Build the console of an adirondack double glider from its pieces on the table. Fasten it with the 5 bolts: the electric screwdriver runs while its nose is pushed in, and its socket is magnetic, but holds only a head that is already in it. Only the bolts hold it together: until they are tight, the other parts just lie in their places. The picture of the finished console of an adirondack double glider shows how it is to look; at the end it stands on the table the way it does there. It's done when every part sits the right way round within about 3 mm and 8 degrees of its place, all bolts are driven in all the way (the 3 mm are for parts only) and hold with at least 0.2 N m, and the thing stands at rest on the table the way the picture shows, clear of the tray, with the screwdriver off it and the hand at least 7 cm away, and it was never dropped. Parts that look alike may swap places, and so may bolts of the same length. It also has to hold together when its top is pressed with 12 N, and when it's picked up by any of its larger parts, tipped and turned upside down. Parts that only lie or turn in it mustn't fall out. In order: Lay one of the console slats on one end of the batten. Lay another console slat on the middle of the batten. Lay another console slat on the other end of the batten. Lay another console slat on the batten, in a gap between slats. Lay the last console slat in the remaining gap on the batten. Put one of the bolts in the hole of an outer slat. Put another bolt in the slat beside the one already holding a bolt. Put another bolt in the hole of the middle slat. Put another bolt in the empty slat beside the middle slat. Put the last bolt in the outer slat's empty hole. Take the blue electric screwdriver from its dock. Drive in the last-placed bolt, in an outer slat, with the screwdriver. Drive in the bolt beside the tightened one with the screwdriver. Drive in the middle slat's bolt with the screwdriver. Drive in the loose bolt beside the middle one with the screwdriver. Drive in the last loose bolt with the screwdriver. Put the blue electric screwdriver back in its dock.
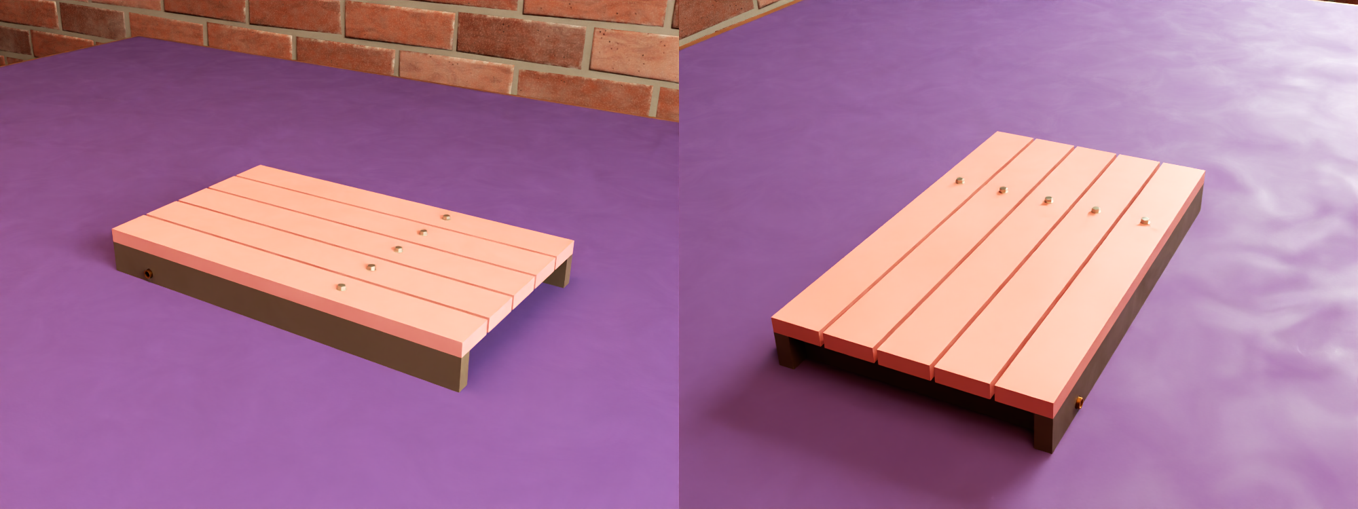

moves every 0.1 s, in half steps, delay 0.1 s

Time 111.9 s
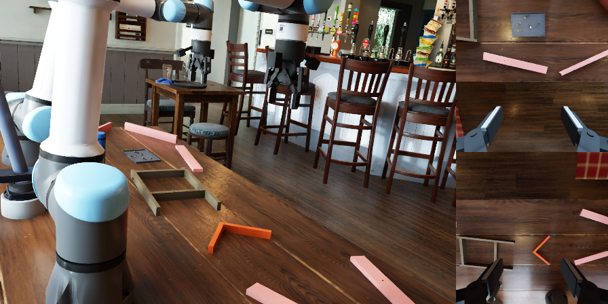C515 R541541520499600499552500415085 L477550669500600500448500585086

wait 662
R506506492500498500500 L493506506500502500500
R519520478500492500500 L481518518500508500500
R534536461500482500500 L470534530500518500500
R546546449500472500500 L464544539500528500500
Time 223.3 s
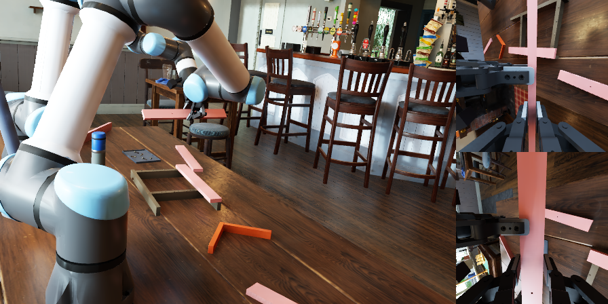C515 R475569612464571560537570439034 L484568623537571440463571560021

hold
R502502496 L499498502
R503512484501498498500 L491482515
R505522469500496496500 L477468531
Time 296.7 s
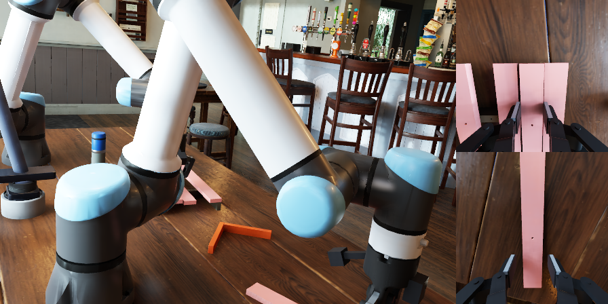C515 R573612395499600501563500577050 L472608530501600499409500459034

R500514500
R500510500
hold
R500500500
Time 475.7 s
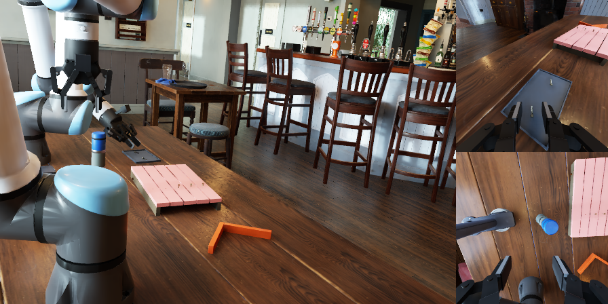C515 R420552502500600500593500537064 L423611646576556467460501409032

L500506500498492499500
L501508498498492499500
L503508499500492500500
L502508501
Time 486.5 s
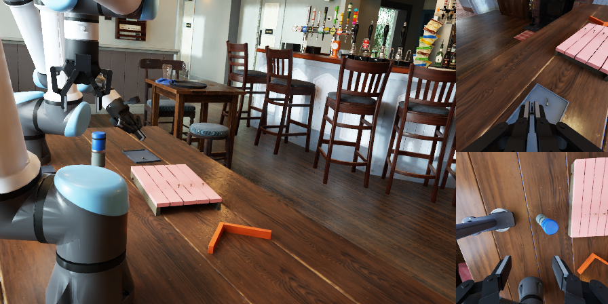C515 R420552502500600500593500537064 L432600637570567477465504406006

L567462436520502524500
L567466436520502524500
L569470433519502526500
L567474427519504526500
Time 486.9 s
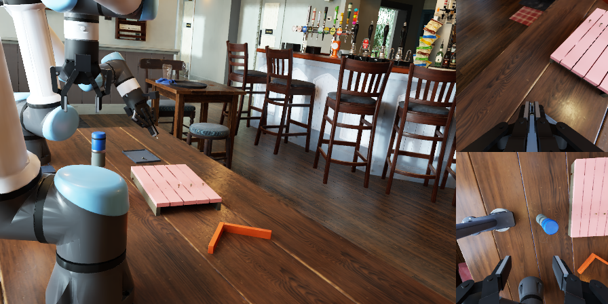C515 R420552502500600500593500537064 L446591624555582487462511408006

L562478423518504528500
L557480420516504527500
L550484415516506527500
L547492409516506527500
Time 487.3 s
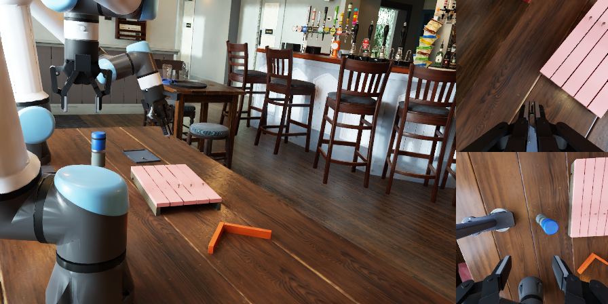C515 R420552502501600500593500537064 L460586607537593498457514411006

L539498406515504529500
L531502404515504529500
L524504405513506528500
L515510406513506530500
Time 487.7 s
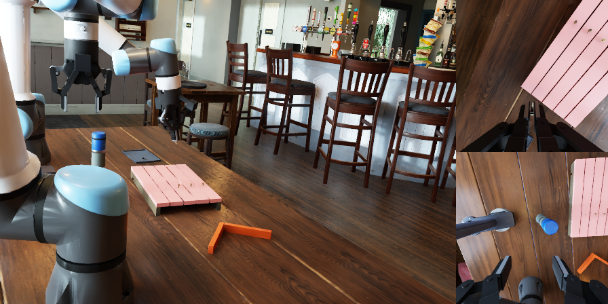C515 R420552502501600500593499537064 L468586587516598509451516414006

L507514409511504529500
L504516405512504527500
L504518405511506529500
L503522404510506531500
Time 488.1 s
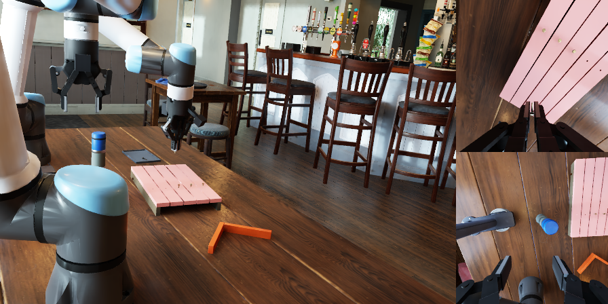C515 R420552502501600500593499537064 L471588566495598519445513418006

L501526408510504531500
L502528415509502528500
L504528429507502523500
L503532442504502520500
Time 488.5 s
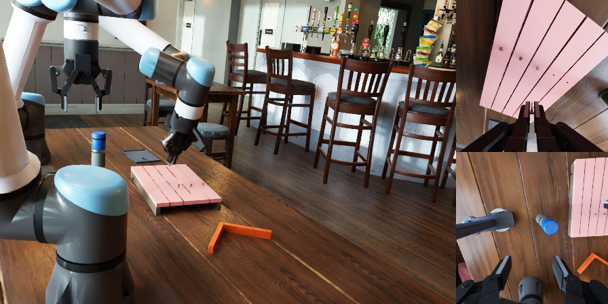C515 R420552502501600500593499537064 L471593546475593528440507421006

L500534456502502514500
L502536472501500507500
L502532486
L501524494
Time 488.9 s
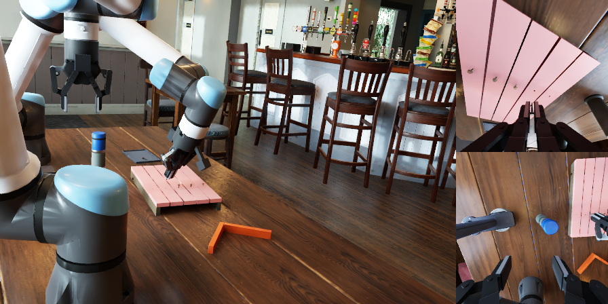C515 R420552502501600500593500537064 L471600536465588531438503422006

L499514497
L500506500
hold
hold
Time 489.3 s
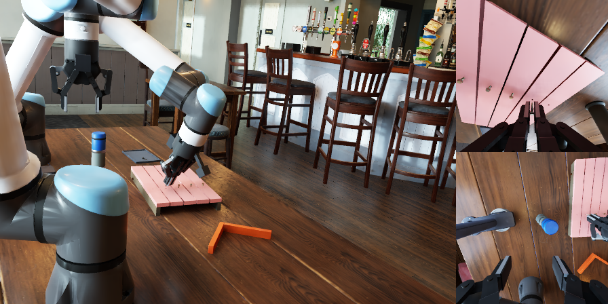C515 R420552502500600500593500537064 L471604535465589531438503421006

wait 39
L500502500
L499504502
L497508501501500498500
L498508499
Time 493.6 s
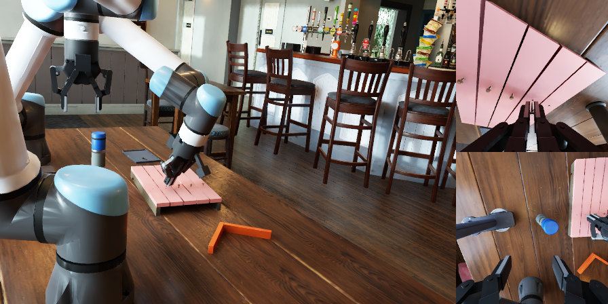C515 R420552502500600500593500537064 L471604536465589531438503421006

L499508497
L500508500
L500506500
L500504500
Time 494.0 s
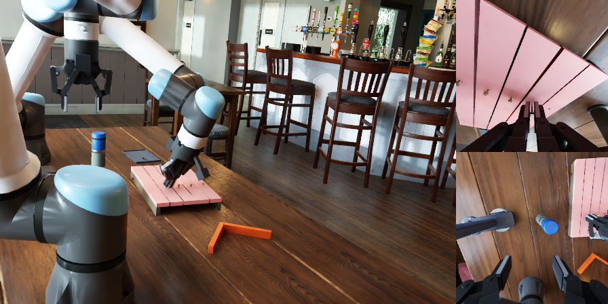C515 R420552502500600500593500537064 L471606535466589531438504422006

hold
hold
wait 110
L500500500500500500514
L500500500500500500508
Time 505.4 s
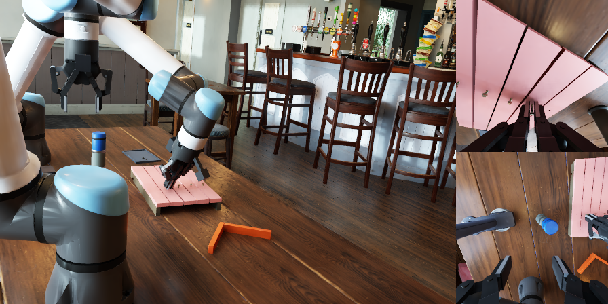C515 R420552502500600500593500537064 L471607535466589531438504421006

hold
hold
L500498500
L498478504
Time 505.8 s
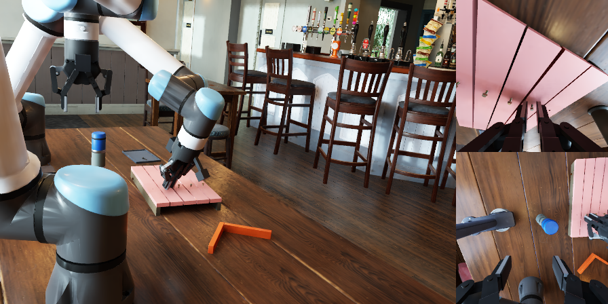C515 R420552502500600500593500537064 L471607535466589531438504421014

L495454511
L488442532493500490500
L479446554488498479500
L473452569482498472500
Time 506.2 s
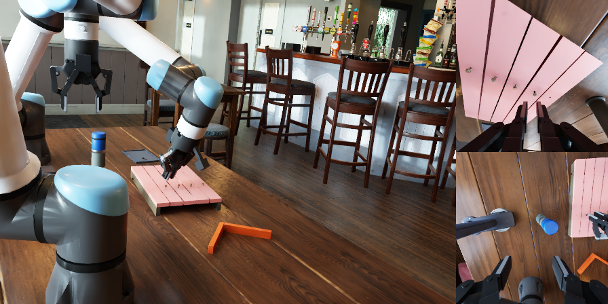C515 R420552502500600500593500537064 L470599539469590529438504421014

L469462572481498469518
L466466579482498467500
L463470580481500469500
L464474582479500468500
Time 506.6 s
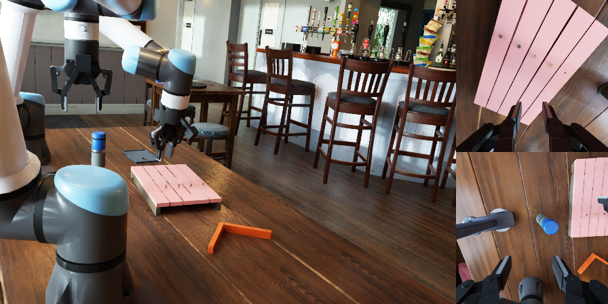C515 R420552502500600500593500537064 L463590554489598516441507420032

L466478588479498468500
L467488586481498469500
L467496586481498469500
L467504586479498470500
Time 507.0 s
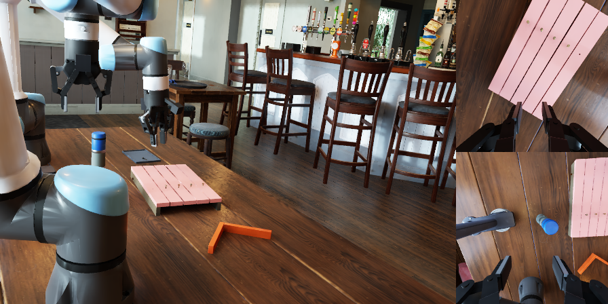C515 R420552502500600500593500537064 L456585573513599500443507418032

L466510583479498470500
L465516585479498470500
L467522586480498471500
L469526587479498470500
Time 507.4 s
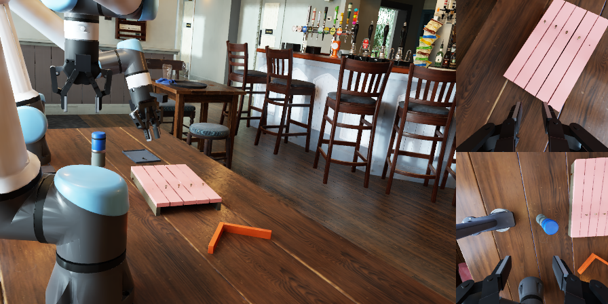C515 R420552502500600500593500537064 L449587591535592484446506416032

L471530586479498470500
L471534581478498472500
L470538579478500472500
L470540574480500473500
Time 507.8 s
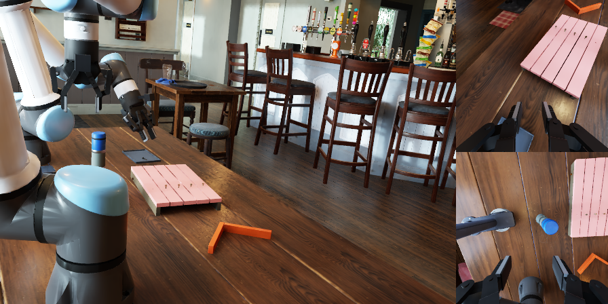C515 R420552502501600500593500537064 L442593610555578470448504415032

L472542566480500476500
L475542554483500479500
L481540542487500485500
L487540527493500492500
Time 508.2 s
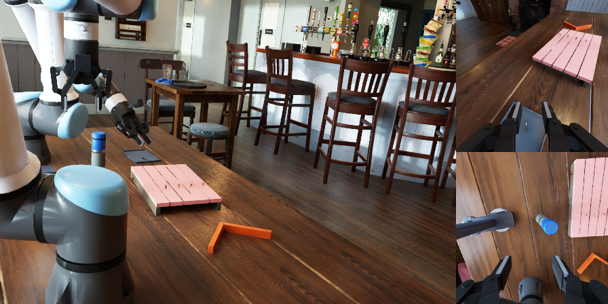C515 R420552502501600500593499537064 L436602624569560459448501414032

L492538516
L497530507500500500500
L499520502
hold
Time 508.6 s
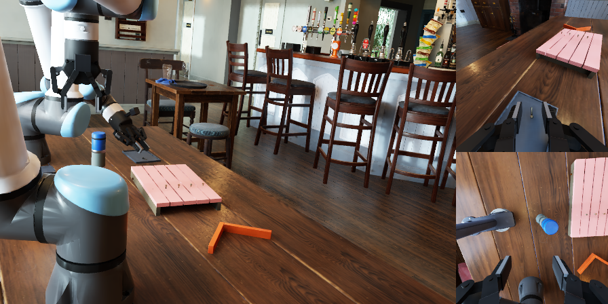C515 R420552502501600500593500537064 L434610628571556457448500414032

hold
hold
hold
hold
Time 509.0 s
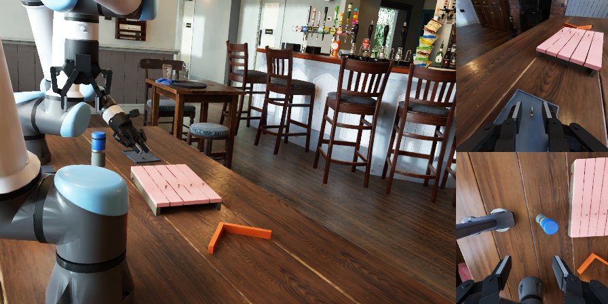C515 R420552502500600500593500537064 L434611628571556457448500414032

hold
hold
hold
hold
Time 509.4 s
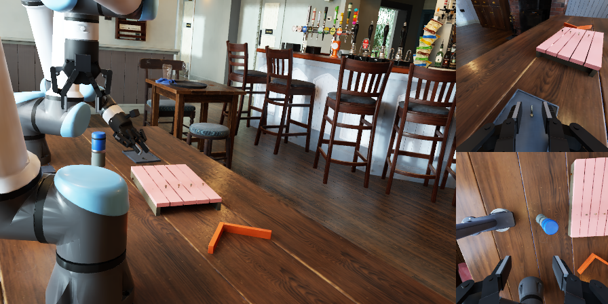C515 R420552502500600500593500537064 L434611628571556457448500414032

L500502500
hold
hold
hold
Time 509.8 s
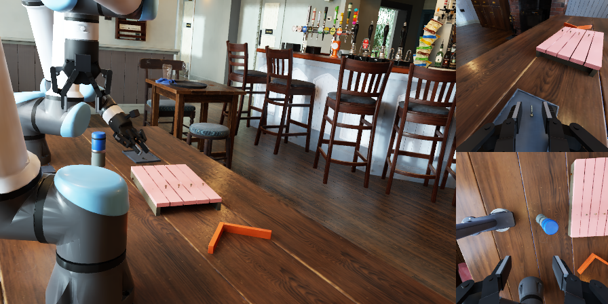C515 R420552502500600500593500537064 L434611628571556457448500414032

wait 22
L500500500500500500481
L501504498500504500500
L501508498500508500500
L501510498500510500500
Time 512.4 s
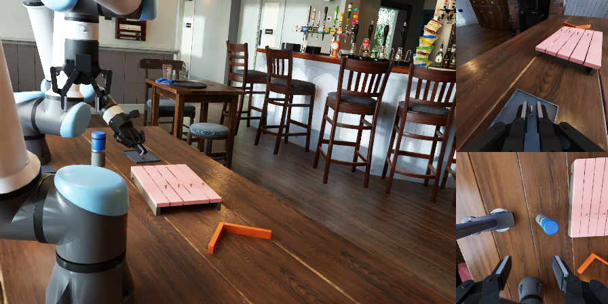C515 R420552502500600500593500537064 L434612628570556456447500415013

L500510500500508500500
L500510500
L500510500
L500510500
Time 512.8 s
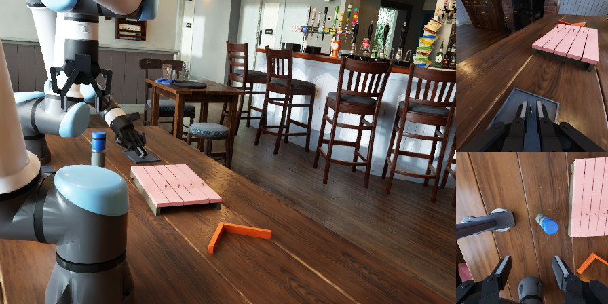C515 R420552502500600500593500537064 L434614628568556453443500418013

L502508501
L502510501
L500508500
L500500500
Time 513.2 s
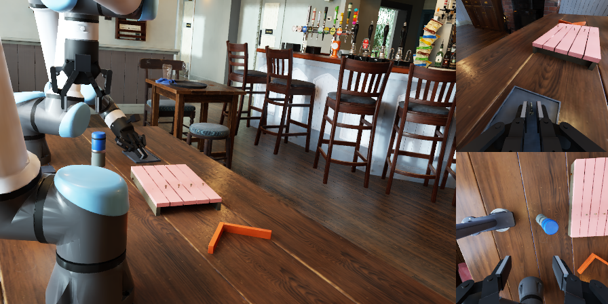C515 R420552502500600500593500537064 L435615628568556453443500418013

hold
hold
hold
hold
hold
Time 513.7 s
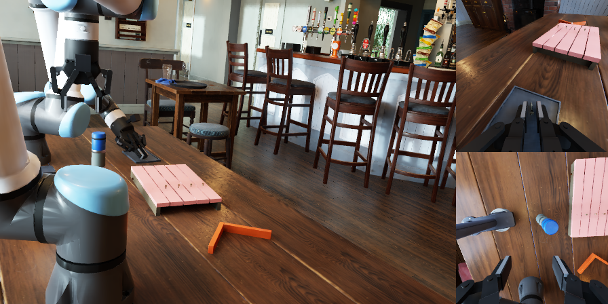C515 R420552502500600500593500537064 L435615628568556453443500418013

hold
hold
L500502500500500500487
hold
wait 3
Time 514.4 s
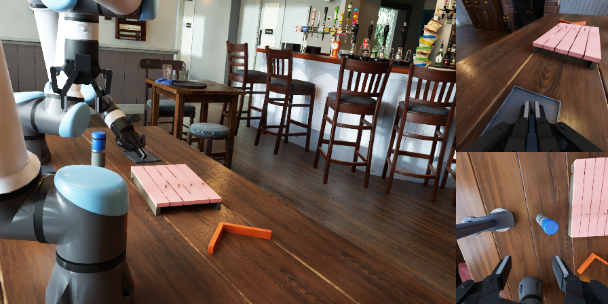C515 R420552502500600500593500537064 L435615628568556453443500418006

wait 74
L501500498
L500482496
L502458490
L508448473505500509500
L515452449509502519500
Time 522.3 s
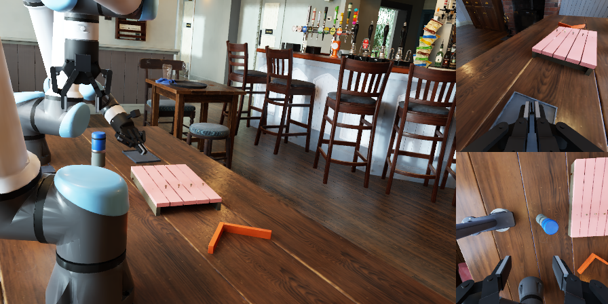C515 R420552502500600500593500537064 L435610627568557453443500418006

L520460434512502526500
L523472427514502531500
L523482422515502534500
L522484420516500532500
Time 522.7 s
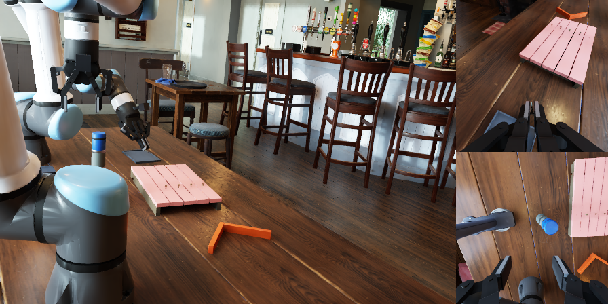C515 R420552502500600500593500537064 L439602612553574459443496418006

L524486419516500532500
L527488418516500532500
L528490416516500532500
L525492417516500532500
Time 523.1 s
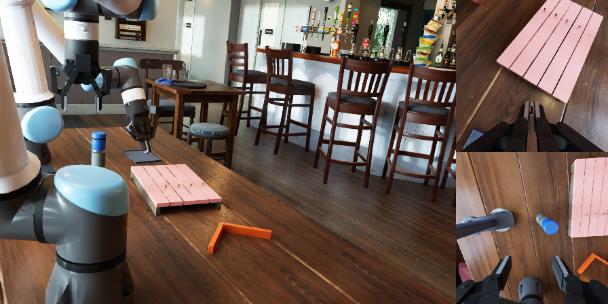C515 R420552502500600500593500537064 L445600594533590470444492418006

L524492419516500532500
L525492417515500534500
L525492417515500534500
L523492416516500532500
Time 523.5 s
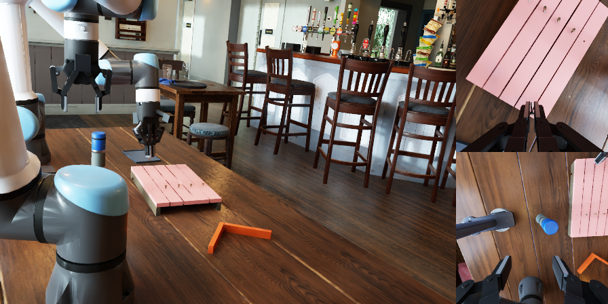C515 R420552502501600500593499537064 L450598576509598482447490416006

L525492417518500533500
L524492421518500533500
L524494421518500533500
L525494417517500530500
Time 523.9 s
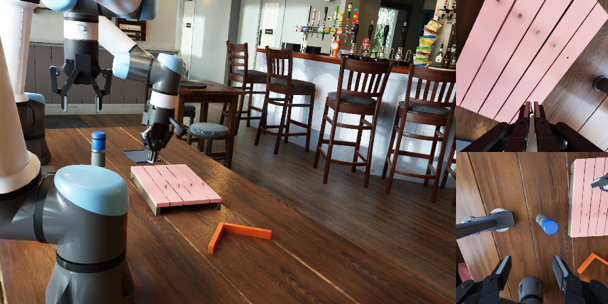C515 R420552502501600500593499537064 L455596558485599497449489415006

L524500419517500530500
L524504421517498530500
L521512430516498527500
L519518440511500523500
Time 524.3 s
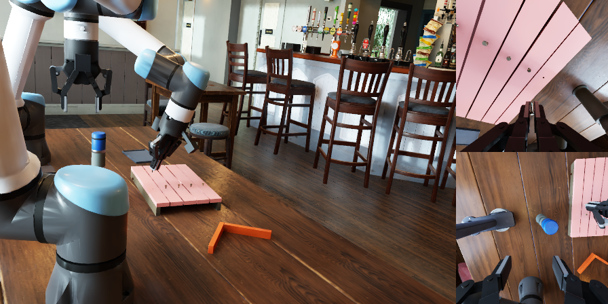C515 R420552502501600500593499537064 L460596540464593510452491413006

L513526458507500514500
L507528475
L503526488499500502500
L502520496
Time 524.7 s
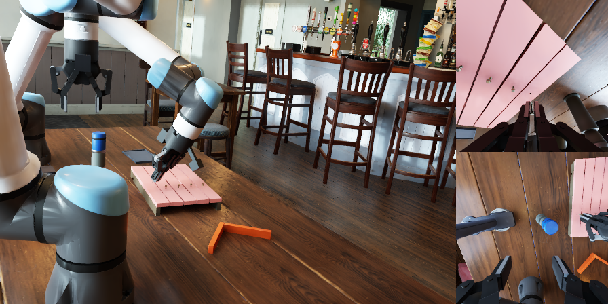C515 R420552502501600500593500537064 L463602532456589515453491412006

L501512498
L500504500
hold
hold
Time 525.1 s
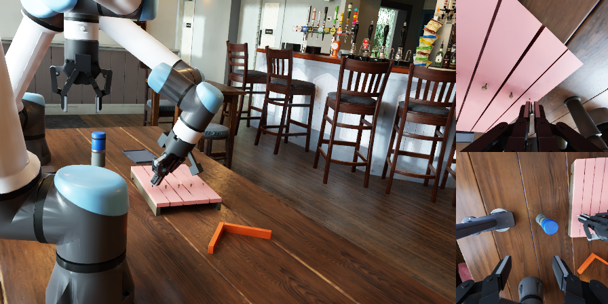C515 R420552502500600500593500537064 L463604532456588514453490413006

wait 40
L502502501
L502504501503500499500
L502506501505500498500
L502508501
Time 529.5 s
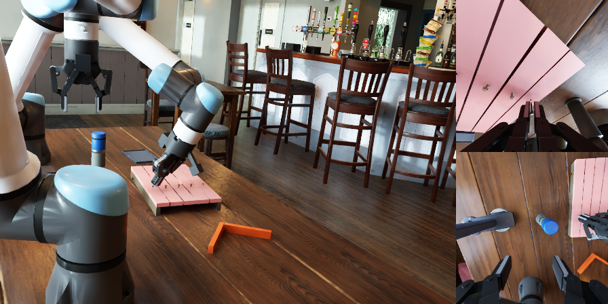C515 R420552502500600500593500537064 L463604532456588516453492412006

L500510500
L499510502
L499506502
hold
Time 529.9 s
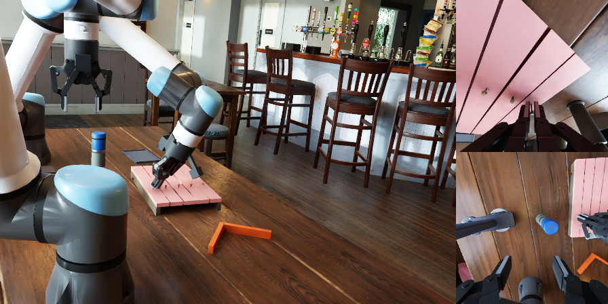C515 R420552502500600500593500537064 L463606532456589516452493412006

hold
hold
L500500500500500500500
hold
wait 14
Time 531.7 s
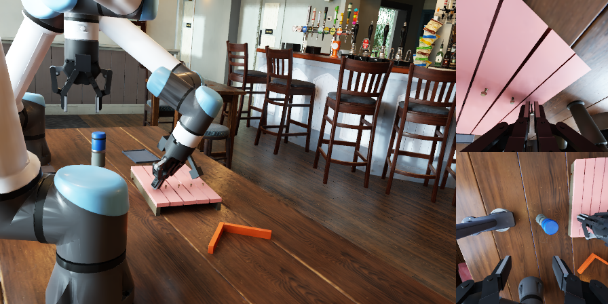C515 R420552502500600500593500537064 L463606532457589516453493412006

hold
hold
hold
hold
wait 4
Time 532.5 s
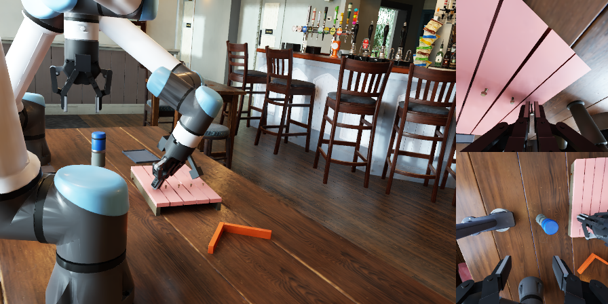C515 R420552502500600500593500537064 L463606532457589516453493412006

hold
hold
hold
hold
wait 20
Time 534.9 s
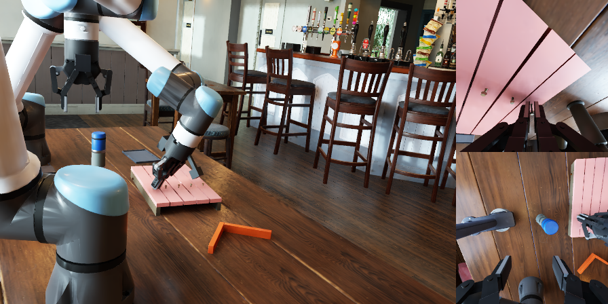C515 R420552502500600500593500537064 L463606532457589516453493412006

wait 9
L500500500500500500514
L500500500500500500508
hold
hold
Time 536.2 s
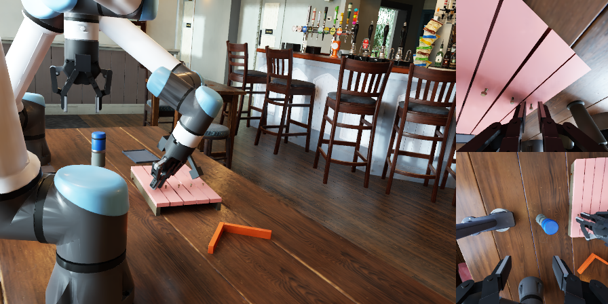C515 R420552502500600500593500537064 L463606532457589516453493412013

hold
hold
R504506511 L498488504
R513516528 L495464511
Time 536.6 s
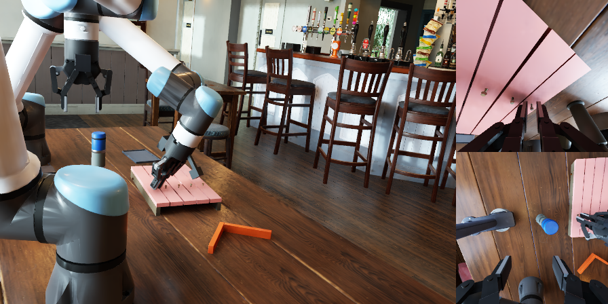C515 R420552502500600500593500537064 L463606532456589516453493412014

R520526542 L485448533498500495500
R521530545 L469450563496500489500
R518532542 L460462585495500487500
R515530534 L457474593494500484500
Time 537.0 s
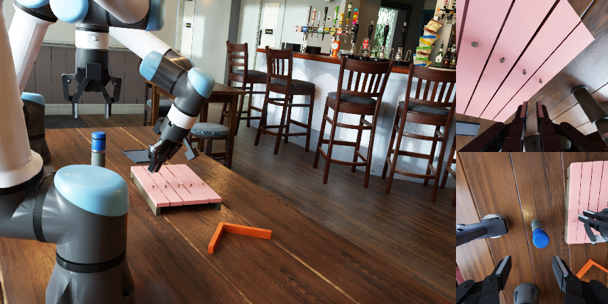C515 R424558510500600499593500537064 L458596542461591514452493412014

R511526523 L456484599493500481529
R506520511 L459490598495500482500
R503514503 L458494600495500482500
L457494597495500482500
